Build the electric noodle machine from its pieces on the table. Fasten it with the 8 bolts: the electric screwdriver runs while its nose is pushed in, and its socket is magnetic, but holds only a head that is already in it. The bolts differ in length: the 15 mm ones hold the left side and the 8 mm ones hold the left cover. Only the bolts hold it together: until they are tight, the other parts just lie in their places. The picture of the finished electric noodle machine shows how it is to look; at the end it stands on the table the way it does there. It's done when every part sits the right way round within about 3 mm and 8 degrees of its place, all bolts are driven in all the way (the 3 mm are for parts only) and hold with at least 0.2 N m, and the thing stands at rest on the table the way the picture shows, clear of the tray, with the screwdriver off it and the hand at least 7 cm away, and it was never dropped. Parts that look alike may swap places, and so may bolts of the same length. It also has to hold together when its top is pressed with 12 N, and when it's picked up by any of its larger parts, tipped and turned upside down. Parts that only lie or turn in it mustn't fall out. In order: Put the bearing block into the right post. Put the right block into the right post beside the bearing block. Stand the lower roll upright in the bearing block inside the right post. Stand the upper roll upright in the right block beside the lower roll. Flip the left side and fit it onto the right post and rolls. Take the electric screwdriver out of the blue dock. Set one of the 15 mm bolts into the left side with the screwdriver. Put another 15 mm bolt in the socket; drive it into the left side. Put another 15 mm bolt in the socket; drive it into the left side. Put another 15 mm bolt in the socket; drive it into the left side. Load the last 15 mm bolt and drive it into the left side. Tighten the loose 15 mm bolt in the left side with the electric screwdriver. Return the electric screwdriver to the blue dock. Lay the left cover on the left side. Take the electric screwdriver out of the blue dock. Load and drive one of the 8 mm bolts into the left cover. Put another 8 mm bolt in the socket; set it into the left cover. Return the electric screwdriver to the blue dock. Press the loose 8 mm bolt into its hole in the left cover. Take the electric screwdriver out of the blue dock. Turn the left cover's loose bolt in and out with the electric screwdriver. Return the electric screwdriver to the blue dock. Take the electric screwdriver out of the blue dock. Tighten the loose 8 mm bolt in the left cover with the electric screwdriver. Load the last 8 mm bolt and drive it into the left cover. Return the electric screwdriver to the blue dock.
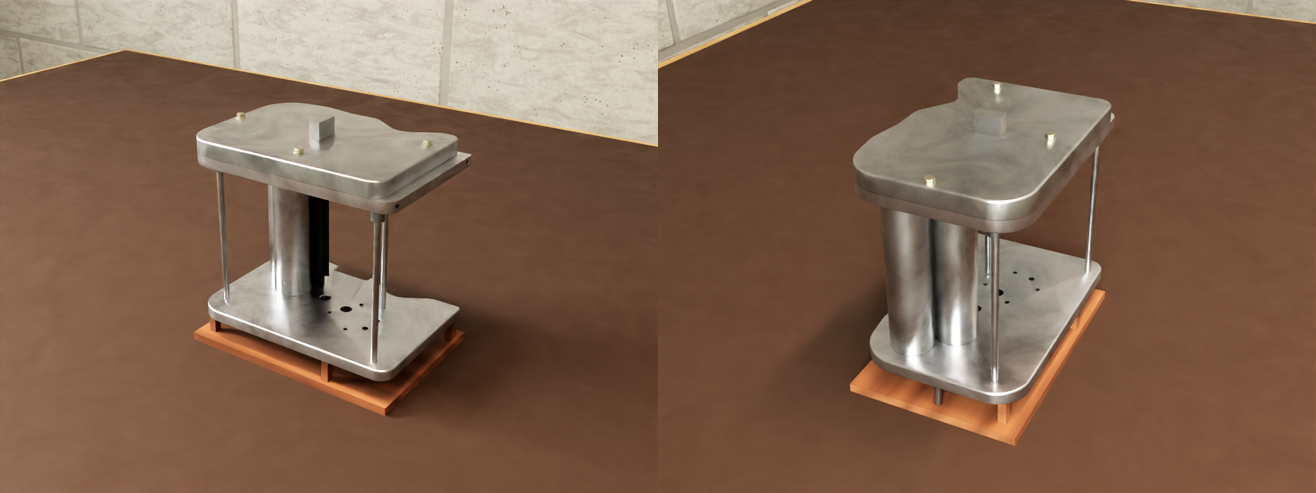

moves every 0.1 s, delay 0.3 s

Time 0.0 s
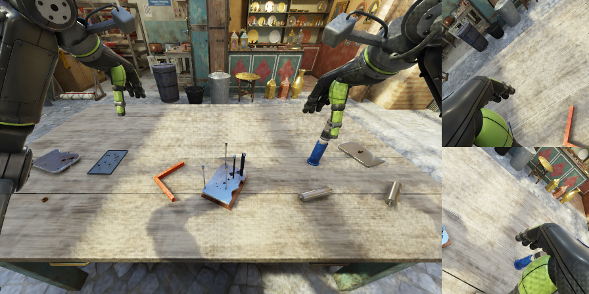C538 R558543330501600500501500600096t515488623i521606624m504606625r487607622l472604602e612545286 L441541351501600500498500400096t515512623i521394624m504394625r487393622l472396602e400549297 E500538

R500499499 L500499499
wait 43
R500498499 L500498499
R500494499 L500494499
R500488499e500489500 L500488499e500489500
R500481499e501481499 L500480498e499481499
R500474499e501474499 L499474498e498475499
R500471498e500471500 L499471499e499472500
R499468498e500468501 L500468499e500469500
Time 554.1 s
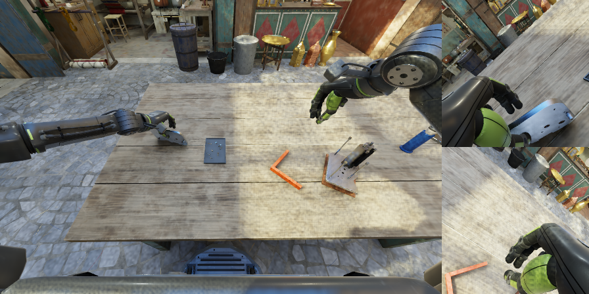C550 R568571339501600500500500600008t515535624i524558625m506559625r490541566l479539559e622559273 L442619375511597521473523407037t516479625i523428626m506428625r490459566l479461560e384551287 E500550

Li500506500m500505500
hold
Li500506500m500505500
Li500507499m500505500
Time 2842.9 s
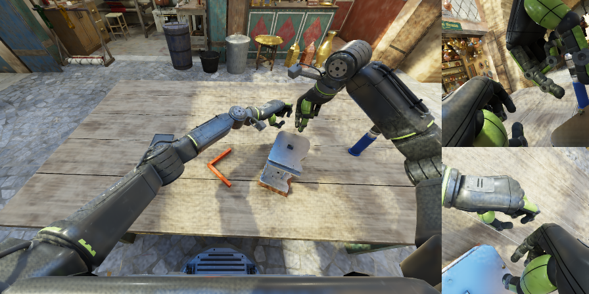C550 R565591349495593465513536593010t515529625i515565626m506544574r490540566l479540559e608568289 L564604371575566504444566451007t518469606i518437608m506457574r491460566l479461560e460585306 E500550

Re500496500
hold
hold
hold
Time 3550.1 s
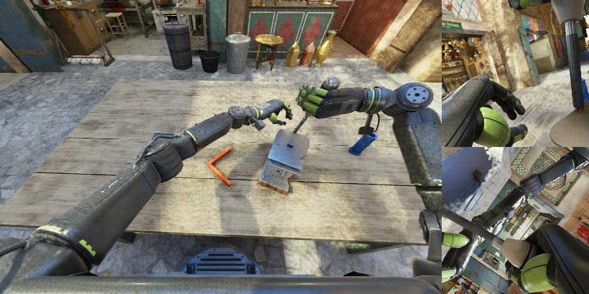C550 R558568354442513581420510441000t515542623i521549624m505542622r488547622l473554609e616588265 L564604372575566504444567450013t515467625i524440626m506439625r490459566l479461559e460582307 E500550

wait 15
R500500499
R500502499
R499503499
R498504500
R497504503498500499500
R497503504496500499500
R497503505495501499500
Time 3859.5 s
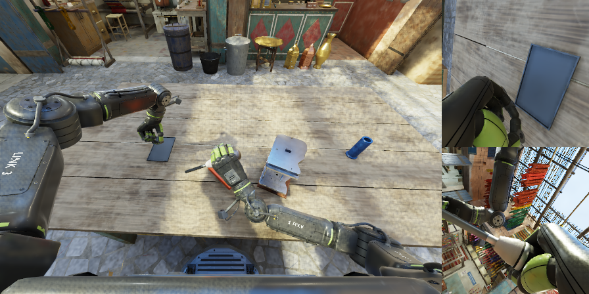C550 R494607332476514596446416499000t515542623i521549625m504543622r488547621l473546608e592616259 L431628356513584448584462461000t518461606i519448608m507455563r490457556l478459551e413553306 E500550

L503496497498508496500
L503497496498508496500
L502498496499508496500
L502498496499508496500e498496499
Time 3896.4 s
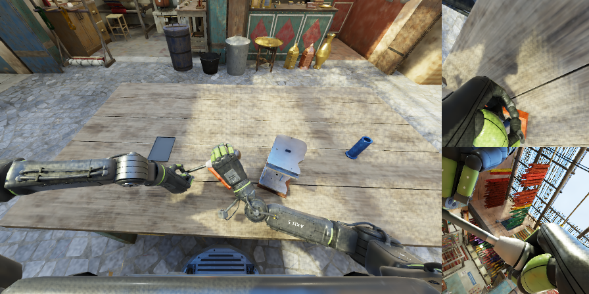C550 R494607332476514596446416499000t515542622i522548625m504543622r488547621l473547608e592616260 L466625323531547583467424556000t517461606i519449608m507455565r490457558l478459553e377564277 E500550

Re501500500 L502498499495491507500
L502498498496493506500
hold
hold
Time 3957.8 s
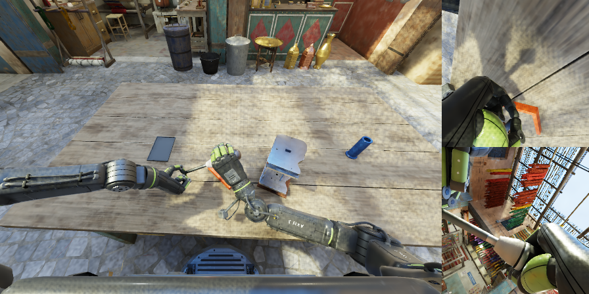C550 R494607332476514596446416499000t515542623i521548625m504543622r488547621l473546608e592616260 L467625322549534580465424554000t518461606i519449608m507455565r490458558l479459552e373562270 E500550

Lm500500499r499500499
Li501505497l500500499
Lm500500498r500499498
hold
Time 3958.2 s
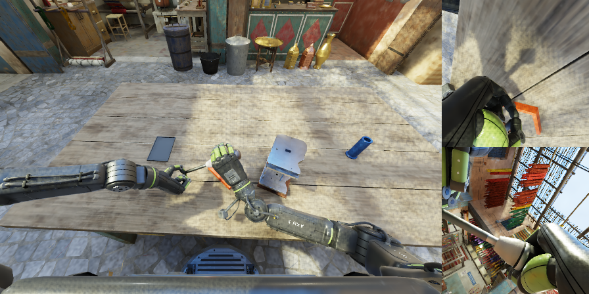C550 R494607332476514596446416499000t515542623i521548625m504543622r488547621l473546608e592616260 L467625322549534580465424554000t518461606i519449608m507455565r490458558l479459552e373562270 E500550

hold
hold
hold
hold
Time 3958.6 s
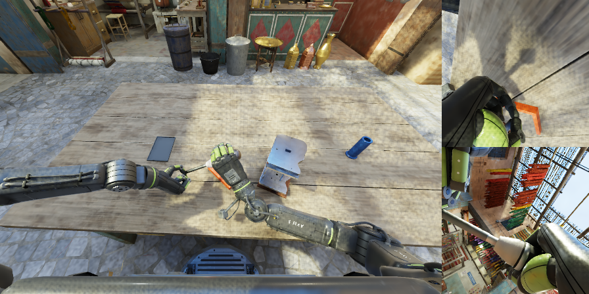C550 R494607332476514596446416499000t515542623i521548625m504543622r488547621l473546608e592616260 L467625322549534580465424554000t518461607i520449608m507455563r490457556l478459551e373562270 E500550

hold
hold
hold
hold
Lt500496498
hold
hold
hold
hold
hold
hold
hold
Rl499498499
hold
hold
hold
hold
hold
hold
hold
hold
hold
Rl498499500
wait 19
Rl499498499
hold
hold
hold
hold
hold
hold
hold
hold
hold
hold
Rl498499500
Li501504497
hold
hold
hold
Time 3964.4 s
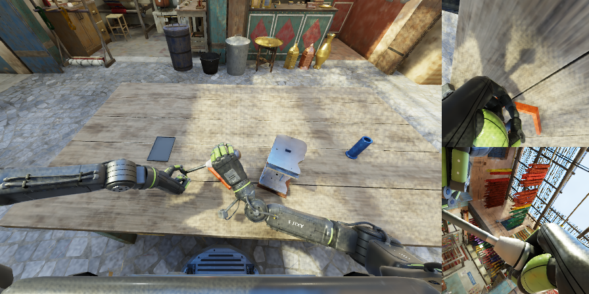C550 R494607332476514596446416499000t515542623i521548625m504543622r488547621l473547607e592616260 L467625322549534580465424554000t518461607i520449608m507455563r490457556l478459551e373562270 E500550

hold
hold
hold
hold
hold
Rl499498500
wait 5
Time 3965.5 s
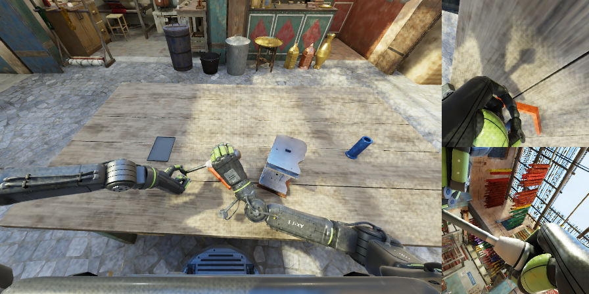C550 R494607332476514596446416499000t515542623i521548625m504543622r488547621l473547608e592616260 L467625322549534580465424554000t518461606i520449608m507455563r490457556l478459551e373562270 E500550

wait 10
L501499499498497503500
L501498498496493506500t500496497
L502497498495491507500
L502498500495491507500
L501498500497494504500
hold
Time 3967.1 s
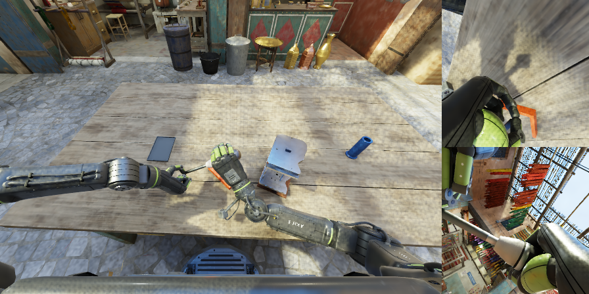C550 R494607332476514596446416499000t515542623i521548625m504543622r488547621l473547608e592616260 L467625322542540581466424555000t518461606i520449608m507455563r490457556l478459551e374562272 E500550

Rl500498499
hold
L501499499
Rl499499500 Li500504498
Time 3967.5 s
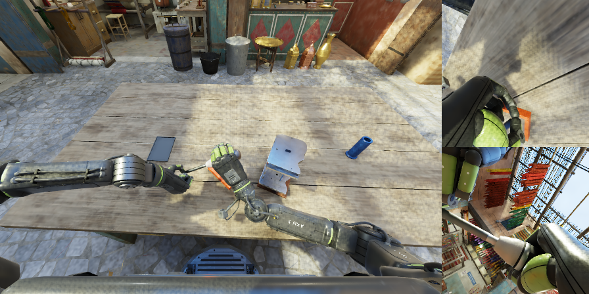C550 R494607332476514596446416499000t515542623i521548625m504543622r488547621l473546608e592616260 L467625322534545583466424555000t518461606i520449607m507455563r490457556l478459551e376563275 E500550

hold
hold
hold
hold
hold
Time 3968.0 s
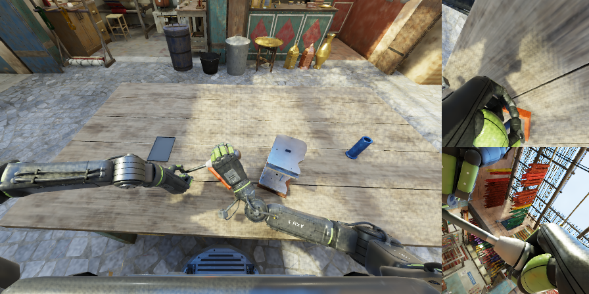C550 R494607332476514596446416499000t515542623i521548625m504543622r488547621l473546608e592616260 L467625322534545583466424555000t518461606i520449608m507455563r490457556l478459551e376563275 E500550

hold
hold
hold
Lt501496498
Rl499498500
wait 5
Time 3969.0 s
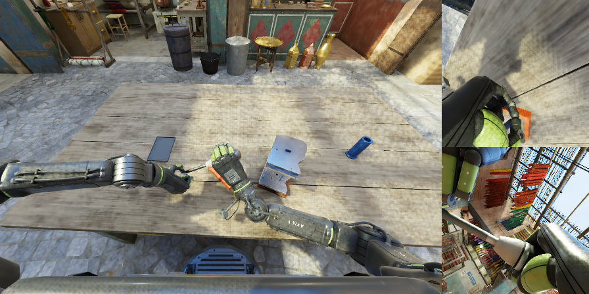C550 R494607332476514596446416499000t515542623i521548625m504543622r488547621l473546608e592616260 L467625322534545583466424555000t518461606i520449608m507455563r490457556l478459551e376563275 E500550

L501499498499498503500
L502499498496494505500
L502498498495491507500
L502498498495491507500
L501498499497494505500
hold
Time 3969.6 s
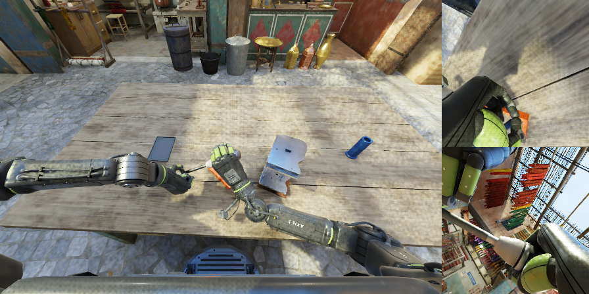C550 R494607332476514596446416499000t515542623i521548625m504543622r488547621l473546608e592616260 L467625322528549583466425556000t518461606i520449608m507455563r490457556l478459551e378563278 E500550

hold
hold
hold
hold
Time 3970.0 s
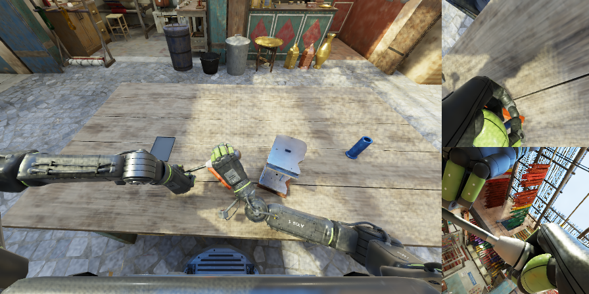C550 R494607332476514596446416499000t515542623i521548625m504543622r488547621l473546608e592616260 L466625321519554582467425557000t519461606i520449608m507455563r490457556l478459551e381563282 E500550

hold
hold
hold
hold
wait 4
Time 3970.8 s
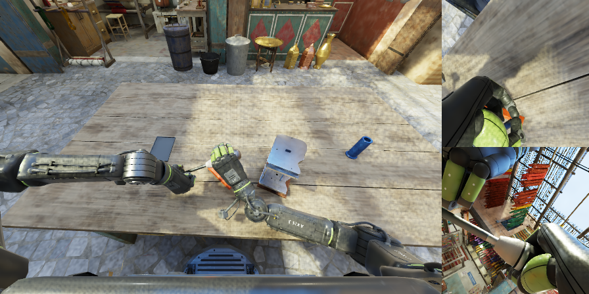C550 R494607332476514596446416499000t515542623i521548625m504543622r488547621l473546608e592616260 L467625322519554582467425557000t519461606i520449608m507455563r490457556l478459551e381563282 E500550

hold
hold
Lt500496498
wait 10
Li501504497
hold
hold
Li500504497
hold
hold
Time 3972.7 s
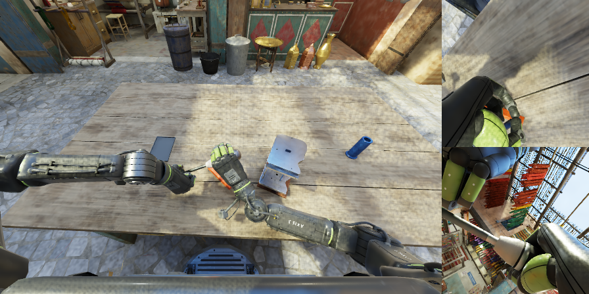C550 R494607332476514596446416499000t515542623i521548625m504543622r488547621l473546608e592616260 L467625322519554582467425557000t519461606i520449608m507455563r490457556l478459551e381563282 E500550

hold
hold
hold
hold
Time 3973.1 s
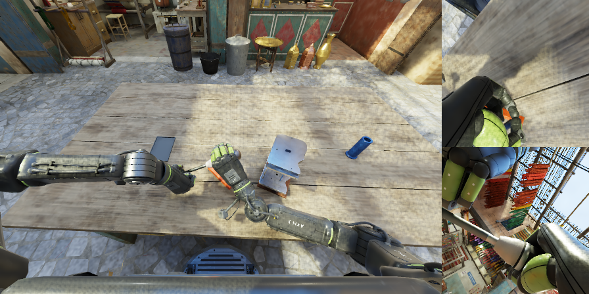C550 R494607332476514596446416499000t515542623i521548625m504543622r488547621l473546608e592616260 L467625322519554582467425557000t518461606i520449607m507455563r490457556l478459551e381563282 E500550

hold
hold
Rl500498499
hold
hold
hold
hold
Rl499499500
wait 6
Li500504498
hold
hold
hold
Rl499499499
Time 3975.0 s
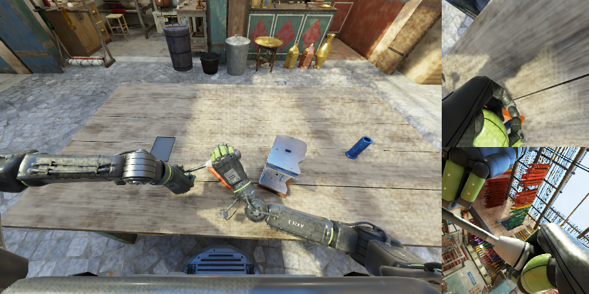C550 R494607332476514596446416499000t515542623i521548625m504543622r488547621l473546608e592616260 L467625322519554582467425557000t518461606i520449607m507455563r490457556l478459551e381563282 E500550

hold
Lt499496498
hold
hold
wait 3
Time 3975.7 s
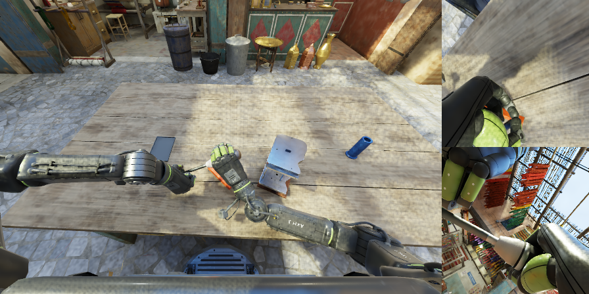C550 R494607332476514596446416499000t515542623i521548625m504543622r488547621l473546607e592616260 L467625322519554582467425557000t518461606i519449608m507455563r490457556l478459551e381563282 E500550

hold
hold
hold
hold
Rl498499500
hold
hold
hold
Ri497478488
hold
hold
Rl499498500
hold
hold
hold
Rl500498499
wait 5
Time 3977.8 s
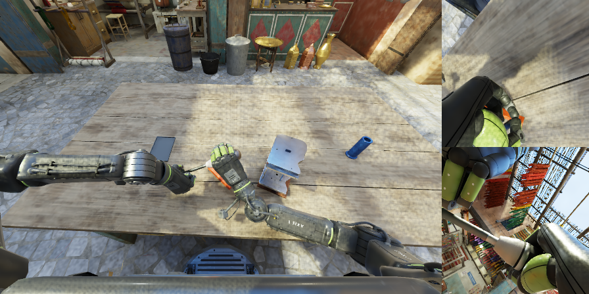C550 R494607332476514596446416499000t515542622i521548625m504543622r488547621l473546607e592616260 L466625322519554582467425557000t518461606i519449608m507455563r490457556l478459551e381563282 E500550

Ri497477487
hold
hold
hold
Rl499499500
hold
hold
hold
hold
hold
hold
hold
Rl499498500
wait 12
L501499498497501500500
L501499498494503500500
L501498499492504500500
L501498500491505500500
L501498500490505500500
